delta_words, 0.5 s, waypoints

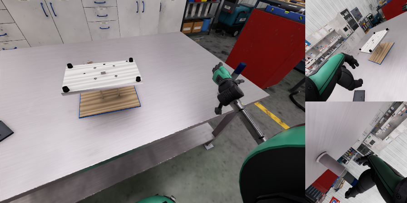R 394 357 513, 82 11 56, -57 13 81, 96, tips 15 -12 123, 21 106 124, 4 106 126, -13 107 121, -28 104 102. L -401 239 152, 7 94 34, -19 35 -92, 42, tips 15 -18 124, 24 -75 125, 6 -75 125, -10 -40 66, -21 -39 60. Base. Head -24 39. Camera 493, 5 74 67, 100 -7 0

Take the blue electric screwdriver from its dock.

R right 10 down 1 away 3 tipaway 0i500500500m500500500r500500500l500500500 L right 0 open 1t500500500i500500500r500500499l500500500
